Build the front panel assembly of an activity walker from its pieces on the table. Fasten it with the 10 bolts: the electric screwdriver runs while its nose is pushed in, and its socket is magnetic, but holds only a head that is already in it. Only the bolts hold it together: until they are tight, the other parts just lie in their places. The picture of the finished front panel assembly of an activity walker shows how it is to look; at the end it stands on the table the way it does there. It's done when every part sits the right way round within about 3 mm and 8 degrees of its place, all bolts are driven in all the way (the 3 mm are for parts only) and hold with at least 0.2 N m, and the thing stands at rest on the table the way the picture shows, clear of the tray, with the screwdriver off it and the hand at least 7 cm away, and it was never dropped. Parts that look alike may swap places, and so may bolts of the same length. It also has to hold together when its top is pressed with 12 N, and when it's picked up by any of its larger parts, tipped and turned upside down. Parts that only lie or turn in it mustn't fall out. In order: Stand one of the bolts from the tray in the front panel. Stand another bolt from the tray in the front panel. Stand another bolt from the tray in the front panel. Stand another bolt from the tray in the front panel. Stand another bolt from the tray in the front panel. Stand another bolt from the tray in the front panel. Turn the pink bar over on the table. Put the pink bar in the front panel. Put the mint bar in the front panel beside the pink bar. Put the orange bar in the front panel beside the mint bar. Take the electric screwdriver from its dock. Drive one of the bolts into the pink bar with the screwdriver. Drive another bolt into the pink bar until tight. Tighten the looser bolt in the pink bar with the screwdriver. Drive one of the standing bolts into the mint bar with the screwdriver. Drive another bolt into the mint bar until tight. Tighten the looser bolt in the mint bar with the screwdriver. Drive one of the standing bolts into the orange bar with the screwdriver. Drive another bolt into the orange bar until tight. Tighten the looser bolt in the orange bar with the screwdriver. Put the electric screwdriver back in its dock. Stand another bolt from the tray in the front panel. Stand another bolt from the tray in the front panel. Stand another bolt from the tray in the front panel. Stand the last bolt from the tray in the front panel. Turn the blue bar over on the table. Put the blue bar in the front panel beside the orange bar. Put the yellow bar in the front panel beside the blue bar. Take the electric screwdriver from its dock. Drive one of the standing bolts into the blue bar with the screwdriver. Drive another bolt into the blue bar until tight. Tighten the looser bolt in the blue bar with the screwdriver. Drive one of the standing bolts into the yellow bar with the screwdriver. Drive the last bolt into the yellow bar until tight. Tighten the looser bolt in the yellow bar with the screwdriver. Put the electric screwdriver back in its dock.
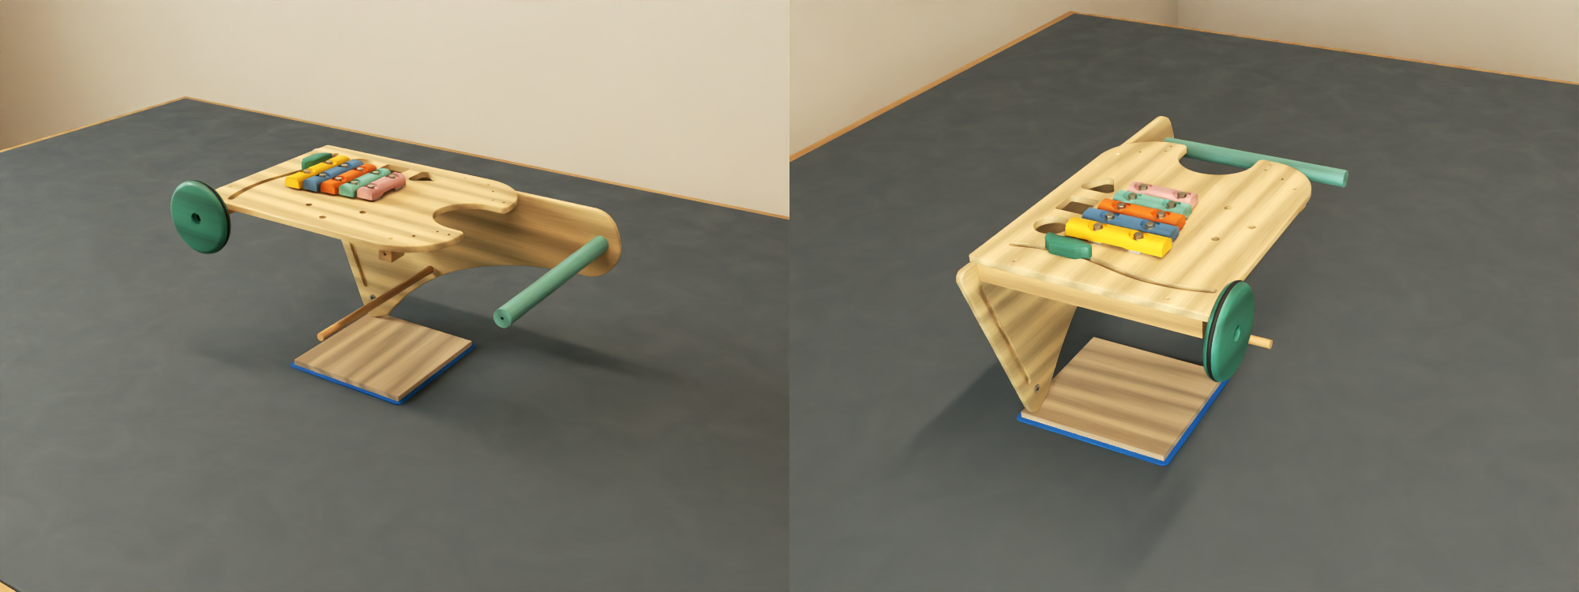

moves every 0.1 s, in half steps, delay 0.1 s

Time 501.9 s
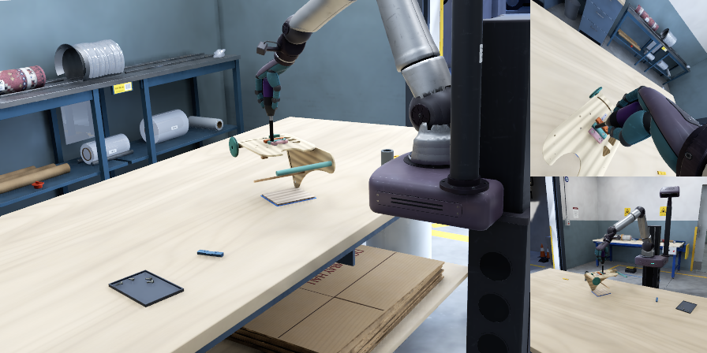C516 R504583717500600501437499578026t516525624i521566625m505566625r488561622l472562609e567493630

R502492499501508502500
hold
hold
R502496499500498500500
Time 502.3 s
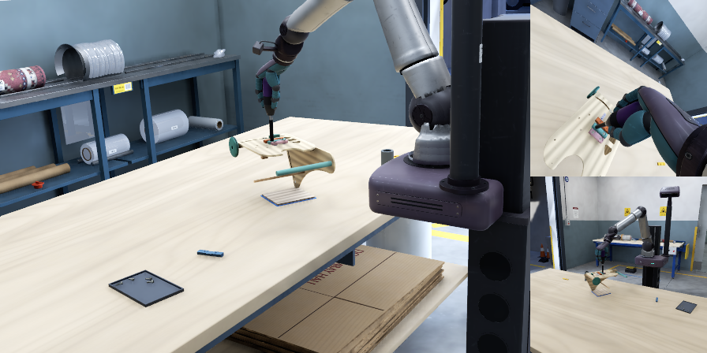C516 R504583717500600502442499581026t516525624i521566625m505566625r488561622l472562609e567493629

Rt502534486
hold
hold
hold
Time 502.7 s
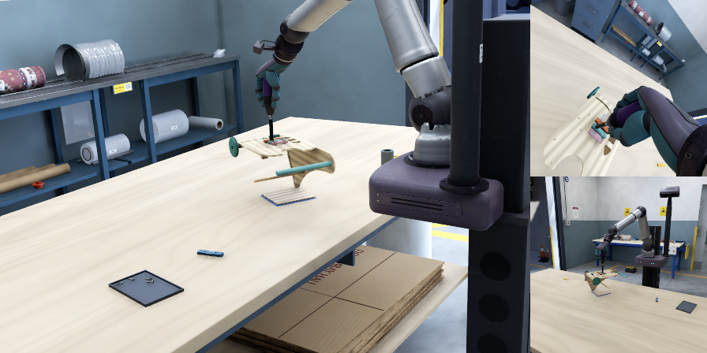C516 R504583717500600501441499581026t516525624i521566625m505566625r488561622l472562609e567493629

R502498499
hold
hold
hold
hold
